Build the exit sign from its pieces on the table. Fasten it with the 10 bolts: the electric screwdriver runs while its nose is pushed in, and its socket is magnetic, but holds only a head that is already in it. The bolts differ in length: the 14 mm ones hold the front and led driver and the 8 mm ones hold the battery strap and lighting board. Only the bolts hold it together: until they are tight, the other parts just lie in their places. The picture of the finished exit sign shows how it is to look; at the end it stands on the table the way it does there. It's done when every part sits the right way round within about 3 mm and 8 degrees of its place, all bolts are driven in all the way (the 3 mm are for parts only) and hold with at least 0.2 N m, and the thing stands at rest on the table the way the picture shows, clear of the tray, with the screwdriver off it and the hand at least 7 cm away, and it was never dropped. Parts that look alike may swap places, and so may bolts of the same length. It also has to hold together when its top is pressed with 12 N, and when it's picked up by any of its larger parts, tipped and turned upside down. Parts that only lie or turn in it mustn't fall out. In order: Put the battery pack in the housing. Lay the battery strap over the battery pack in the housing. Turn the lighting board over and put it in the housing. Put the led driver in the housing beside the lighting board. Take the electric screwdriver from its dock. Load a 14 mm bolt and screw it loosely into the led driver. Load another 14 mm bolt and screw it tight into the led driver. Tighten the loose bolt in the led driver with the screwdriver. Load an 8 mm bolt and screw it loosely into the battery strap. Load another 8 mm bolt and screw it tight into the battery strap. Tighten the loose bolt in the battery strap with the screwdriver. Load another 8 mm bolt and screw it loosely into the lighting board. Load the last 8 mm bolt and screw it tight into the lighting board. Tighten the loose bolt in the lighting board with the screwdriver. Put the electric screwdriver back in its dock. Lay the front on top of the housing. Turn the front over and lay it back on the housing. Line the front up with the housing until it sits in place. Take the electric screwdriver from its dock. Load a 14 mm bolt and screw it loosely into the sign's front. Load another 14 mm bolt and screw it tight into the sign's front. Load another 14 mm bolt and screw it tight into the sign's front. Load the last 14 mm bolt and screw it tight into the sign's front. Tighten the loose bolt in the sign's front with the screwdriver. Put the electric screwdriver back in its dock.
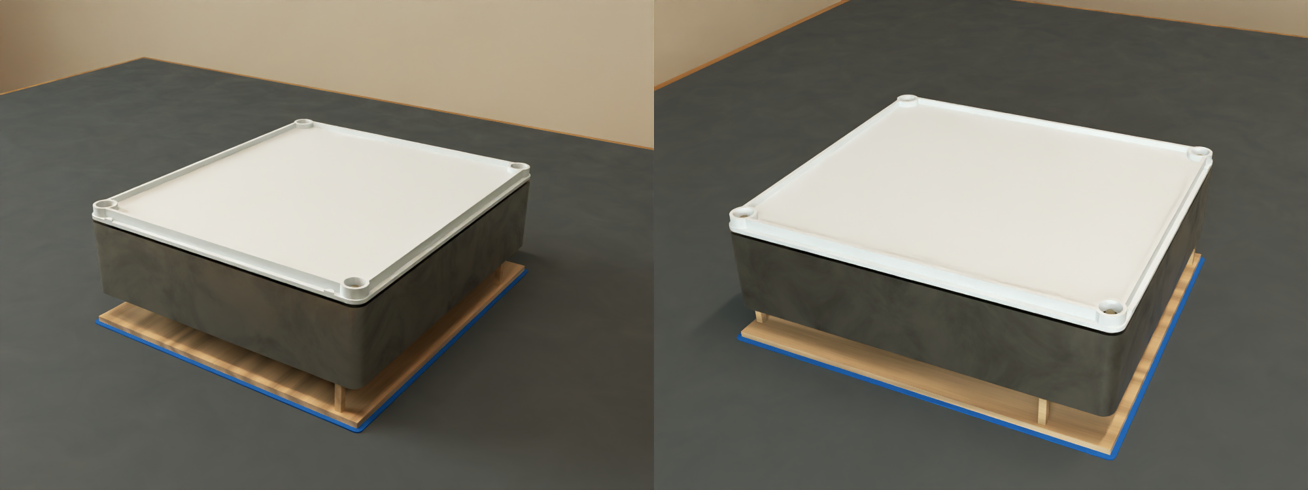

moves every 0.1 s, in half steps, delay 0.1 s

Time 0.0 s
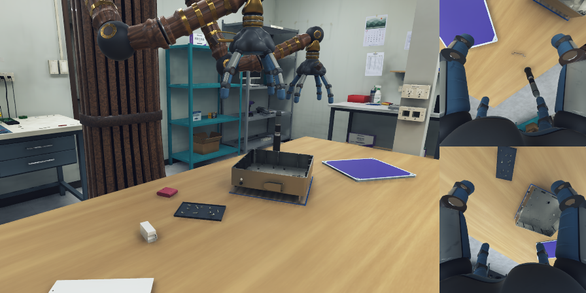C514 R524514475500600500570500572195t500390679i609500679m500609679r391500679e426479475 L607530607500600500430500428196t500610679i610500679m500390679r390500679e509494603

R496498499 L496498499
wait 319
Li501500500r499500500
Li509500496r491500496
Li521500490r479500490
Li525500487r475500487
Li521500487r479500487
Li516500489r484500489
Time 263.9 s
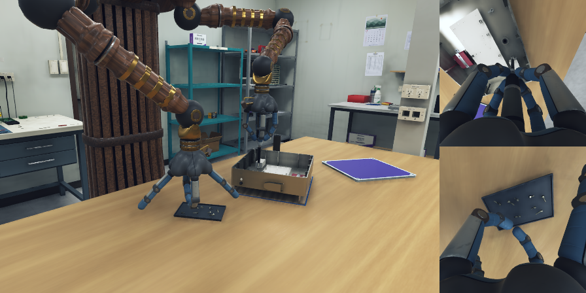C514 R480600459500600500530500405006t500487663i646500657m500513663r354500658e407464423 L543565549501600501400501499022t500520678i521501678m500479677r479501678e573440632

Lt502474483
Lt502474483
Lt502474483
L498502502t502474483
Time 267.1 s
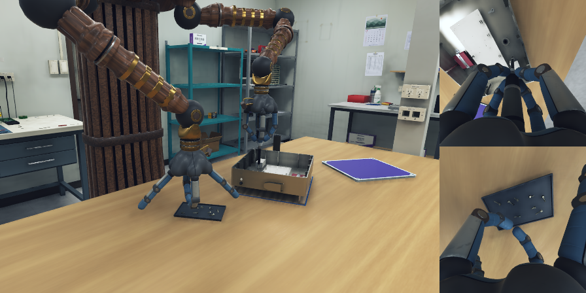C514 R481600459500600500530500405006t500487663i646500657m500513663r354500658e407464424 L543566548502600501400502499022t500520678i521500678m500478677r479500678e574440631

Lt502475484
L498498502t502475484
L498496502t502475484
L498494502t502475484
L498494502t502475484
L498498502t502475484
L498500502t502475484
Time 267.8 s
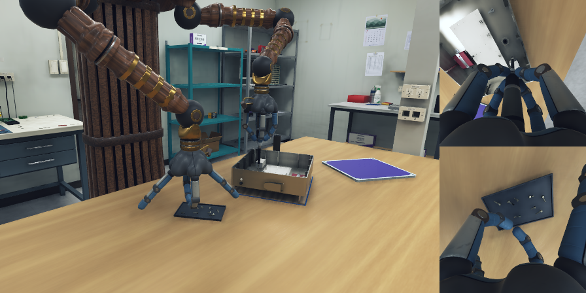C514 R481600459500600500530500405006t500487663i646500657m500513663r354500658e407464424 L543565548501600501400501499022t500520678i521500678m500478677r479501678e574439631

Lt502475484
L498498500t502475484
Lt502475484
Lt502475484
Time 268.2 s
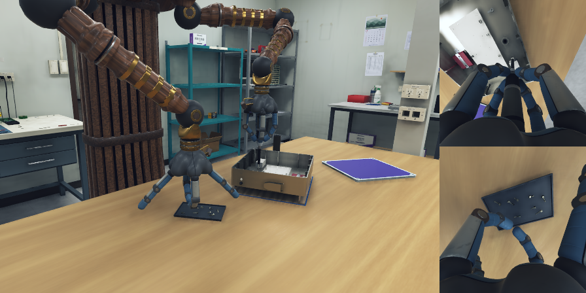C514 R481600459500600500530500405006t500487663i646500657m500513663r354500658e407464424 L543566548501600501400501499022t500520678i521500678m500478677r479501678e574440631

Lt502475484
Lt502475484
Lt502475484
Lt502475484
Lt502475484
Lt502475484
Lt502475484
Lt502475484
Lt502475484
Lt502475484
Lt502475484
Lt502475484
Lt502475483
L498498502t502475483
Lt502475484
L498498502t502475484r530500479
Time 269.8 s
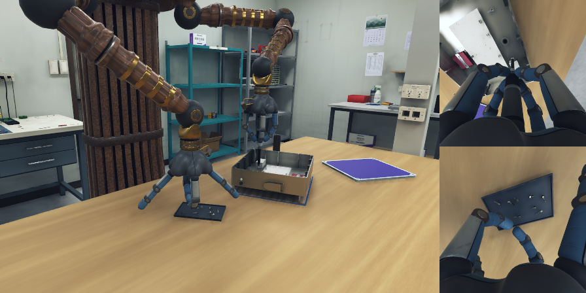C514 R481600459500600500530500405006t500487663i646500657m500513663r354500658e407464424 L543566549501600501400501499022t500520678i521500678m500478677r479501678e574440631

L496500499t502475484
L496502497t502475484
L496504497t502475484
L496506497t502475484
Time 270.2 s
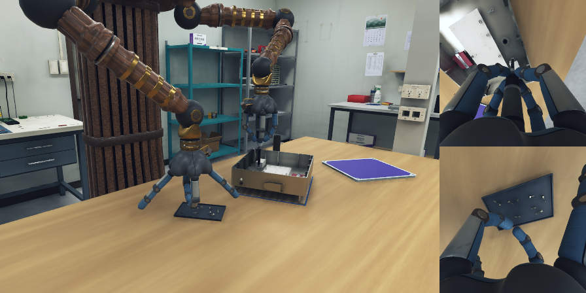C514 R480600459500600500530500405006t500487663i646500657m500513663r354500658e407464424 L543566548501600501400501499022t500520678i521500678m500478677r479500678e574440631

L496506497t502475484
L496506497t502475484m502532478
Lt502475484
Lt502475484
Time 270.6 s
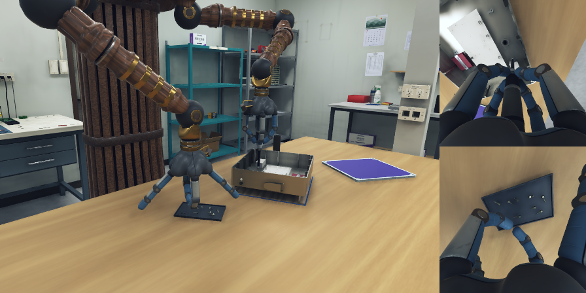C514 R481600459500600500530500405006t500487663i646500657m500513663r354500658e407464424 L543568548501600501400501499022t500520678i521500678m500478677r479500678e574442630

Lt502475484
Lt502475484
Lt502475484
Lt502475484
Lt502475484
Lt502475484
Lt502475484
Lt502475484
Lt502475484
Lt502475484
Lt502475484i465501474
Lt502475484r531501479
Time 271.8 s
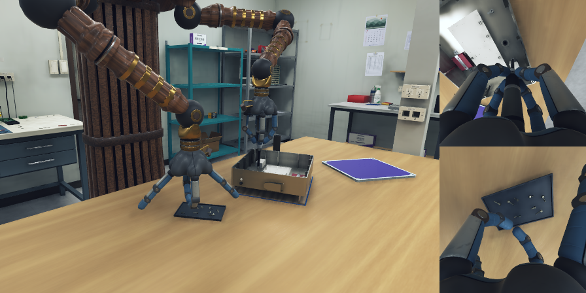C514 R481600459500600500530500405006t500487663i646500657m500513663r354500658e407464424 L543568548501600501400501499022t500520678i521501678m500478677r479500678e574442630

Lt502475484
Lt502475484
L496498501t502475484
L496500501t502475484
L498502500t502475484
L498506500t502475484
L498510502t502475484
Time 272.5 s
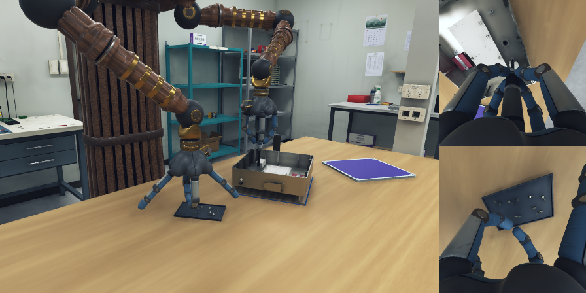C514 R480600459500600500530500405006t500487663i646500657m500513663r354500658e407464424 L543568548501600501400501499022t500520678i521500678m500478677r479500678e574442630

L498512502t502475484
L498514502t502475484
L500512502t502475484
L500514502i466500476m500533477r533500476
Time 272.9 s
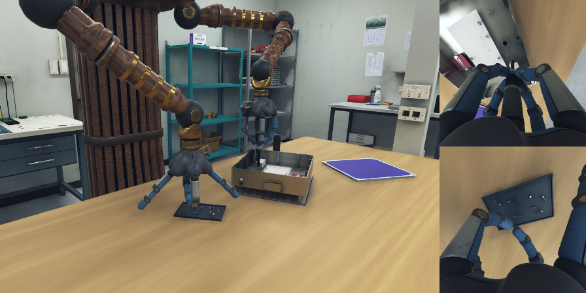C514 R480600459500600500530500405006t500487663i646500657m500513663r354500658e407464424 L543569548502600501400502499022t500520678i521500677m500478677r479500677e574443630

hold
hold
L497514504
hold
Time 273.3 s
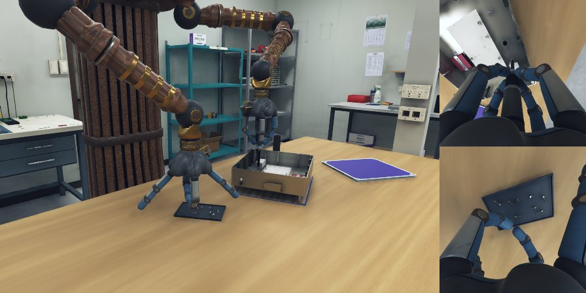C514 R480600459500600500530500405006t500487663i646500657m500513663r354500658e407464424 L543569548501600501400501499022t500520678i521500677m500478677r479500677e574443630

hold
L500510502
L498506502
L498500502e501498492
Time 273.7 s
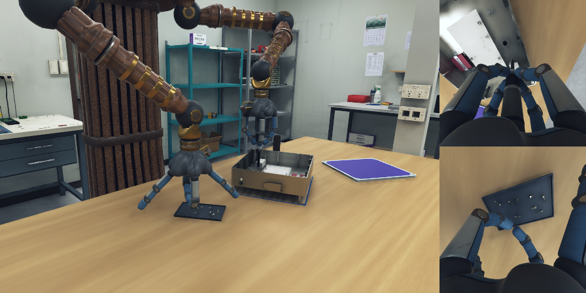C514 R480600459500600500530500405006t500487663i646500657m500513663r354500658e407464424 L543569548501600500400501499022t500520678i521500678m500478677r479501677e574443630

L498492502
L498484502
L497480504
L496474501
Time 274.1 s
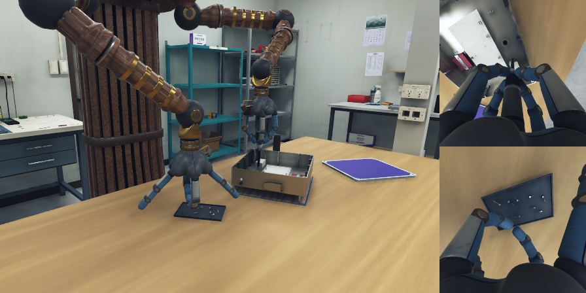C514 R481600459500600500530500405006t500487663i646500657m500513663r354500658e407464423 L543567548501600501400501499022t500520678i521500678m500478677r479500677e574442630

L496478501
L498484502
hold
L498496500
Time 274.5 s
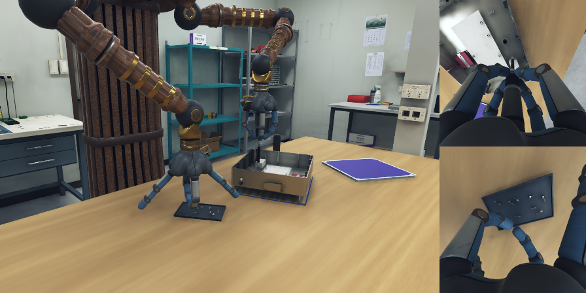C514 R480600459500600500530500405006t500487663i646500657m500513663r354500658e407464423 L543563548501600500400501499022t500520678i521500678m500478677r479500677e573439631

hold
hold
hold
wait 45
R500502500
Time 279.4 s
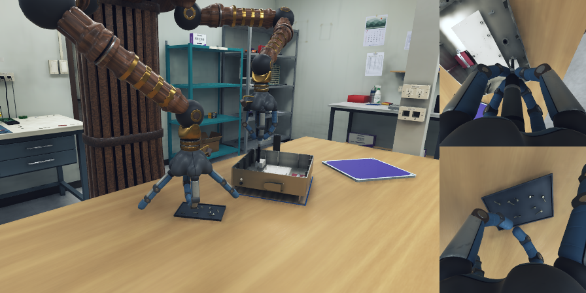C514 R481600459500600500530500405006t500487663i646500657m500513663r354500658e407464423 L543564548501600501400501499022t500520678i521500678m500478677r479500677e573439631

R504508501
R508514503500498500500
R509520505e511530511
R510522503e500540512
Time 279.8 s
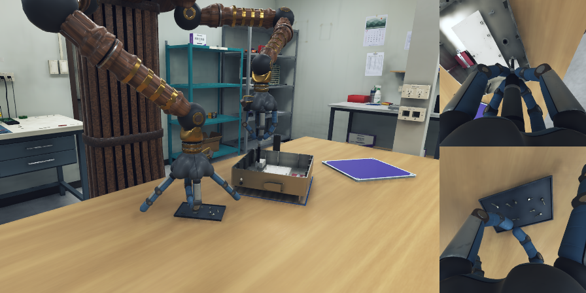C514 R482602459500600500531500405006t500487663i646500657m500513663r354500658e408466424 L543564548501600501400501499022t500520678i521500678m500478677r479500677e573439631

R506520503e496540512
R502514502
R500508502
R498506500500498500500
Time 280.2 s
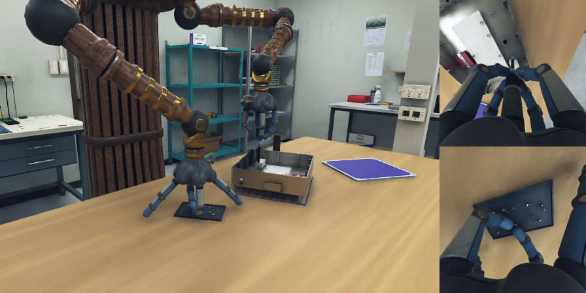C514 R484606460500600500531500405006t500487663i646500657m500513663r354500658e407472426 L543564548501600501400501499022t500520678i521500678m500478677r479500677e574439631

hold
R498500502 Li466500476
hold
hold
